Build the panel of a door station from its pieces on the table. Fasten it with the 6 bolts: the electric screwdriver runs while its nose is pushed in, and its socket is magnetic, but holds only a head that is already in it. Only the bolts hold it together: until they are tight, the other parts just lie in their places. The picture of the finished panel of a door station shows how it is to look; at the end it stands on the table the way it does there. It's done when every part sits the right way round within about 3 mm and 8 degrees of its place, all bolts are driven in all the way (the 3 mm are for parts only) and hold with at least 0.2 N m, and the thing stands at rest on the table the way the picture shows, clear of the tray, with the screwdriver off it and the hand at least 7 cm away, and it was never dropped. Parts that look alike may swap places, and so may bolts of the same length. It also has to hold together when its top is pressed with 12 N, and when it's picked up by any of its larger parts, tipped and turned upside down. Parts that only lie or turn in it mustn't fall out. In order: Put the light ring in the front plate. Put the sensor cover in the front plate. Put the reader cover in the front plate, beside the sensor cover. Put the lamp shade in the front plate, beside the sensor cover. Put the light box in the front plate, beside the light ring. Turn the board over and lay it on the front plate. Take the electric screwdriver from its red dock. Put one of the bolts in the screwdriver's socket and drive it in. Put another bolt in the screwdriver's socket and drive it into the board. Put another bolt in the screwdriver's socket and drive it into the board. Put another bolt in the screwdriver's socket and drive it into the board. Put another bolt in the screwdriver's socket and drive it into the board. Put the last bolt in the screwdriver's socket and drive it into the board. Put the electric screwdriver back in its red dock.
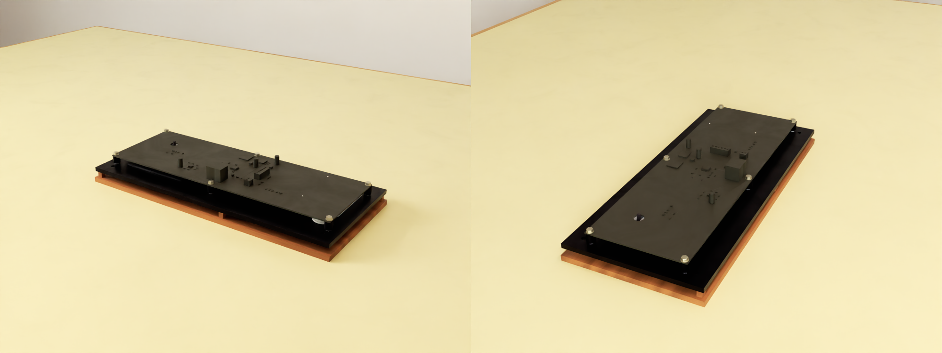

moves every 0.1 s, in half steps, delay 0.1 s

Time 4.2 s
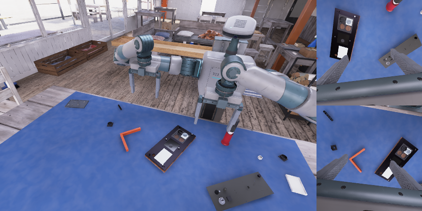C538 R488614423500600500596500471128e449585487 L565616367500600500596500471128e644574351

R503498501 L503498501
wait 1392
E502504
E512524
E526554
E539581
E543591
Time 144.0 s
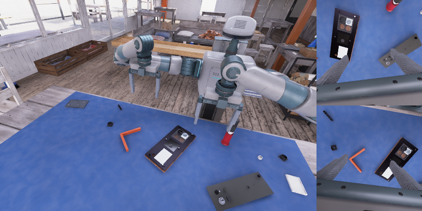C538 R488614423500600501596500471128e449585487 L565616367500600500596500471128e644574351

E537578
hold
hold
hold
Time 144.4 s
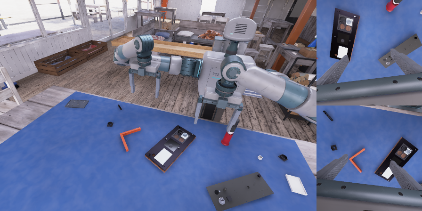C538 R488614423500600500596500471128e449585487 L565616367500600500596500471128e644574351

hold
hold
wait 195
R502492501 L503492503
R502480501e499484498 L503482503
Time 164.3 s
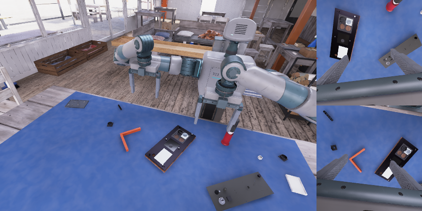C538 R488614423500600501596500471128e449585486 L565616367500600500596500471128e644574351

R502464501e500468500 L502466501
R503450503e500450500 L502450501e498454499
R503438503e500440500 L502438501e498442499
R502426501e499428498 L502426501e498428499
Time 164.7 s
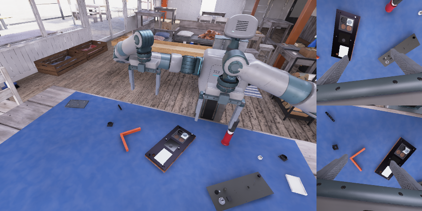C538 R488607423500600501596500471128e449578487 L565609367500600500596500471128e644566351

R502420501e499420498 L502420501e498422499
R502414501e498416499 L503416503e497418497
R502414501e497416497 L503416503e496418495
R503418503e495418497 L502418501e496420493
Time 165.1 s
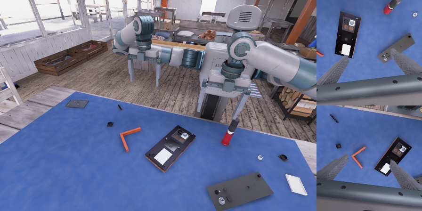C538 R488593423500600501596500471128e449564487 L565595367500600500596500471128e644552352

R503426503e494426495 L502426501e497426490
R502436501e493436496 L502436501e496436489
R502448501e492448494 L502448501e496450487
R502464501e493464496 L502464501e496466487
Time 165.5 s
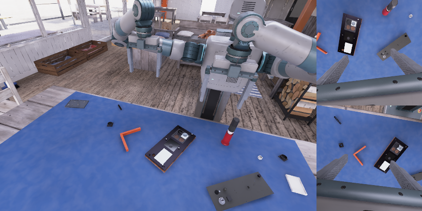C538 R488581423500600501596500471128e449553487 L565583367500600500596500471128e645541352

Le496482487
Re493492498
hold
hold
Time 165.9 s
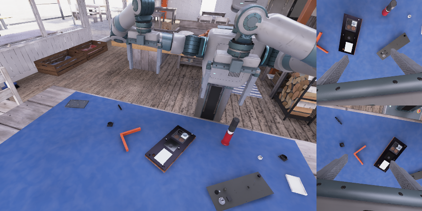C538 R488579423500600500596500471128e448550487 L565581367500600500596500471128e644538351

hold
hold
R504496501
hold
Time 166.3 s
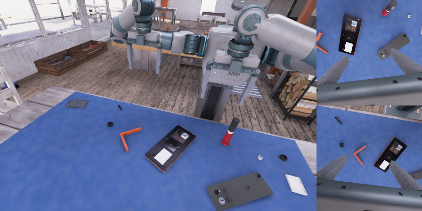C538 R488579423500600500596500471128e448550487 L565581367500600500596500471128e645538351

B499498500
B496490500
B492478500
B489467500
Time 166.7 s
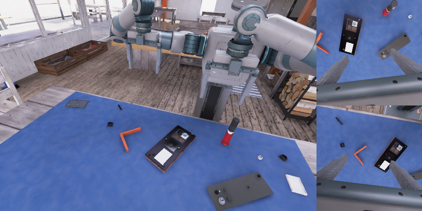C538 R485579425500600501596500471128e445550490 L562581369500600500596501471128e641538354

B485457500
B482449500
B480444500
B480443500
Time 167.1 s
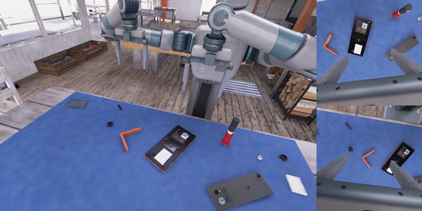C538 R466579439500600500596500470128e427550503 L543581383500600500596500471128e622538367

B480444500
B481448500
B484454500
B487462500
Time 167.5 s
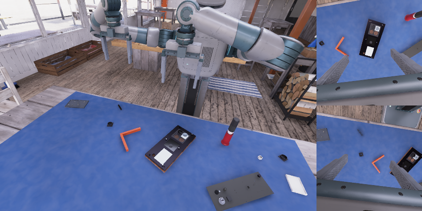C538 R446579454501600500596500471128e407550517 L523581398500600500596500471128e603538381

B490472500
B494483500
hold
hold
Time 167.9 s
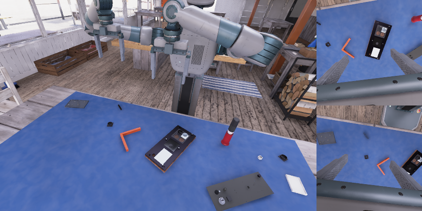C538 R439579459501600500596500471128e400550522 L516581403500600500596500471128e597538386

hold
hold
hold
hold
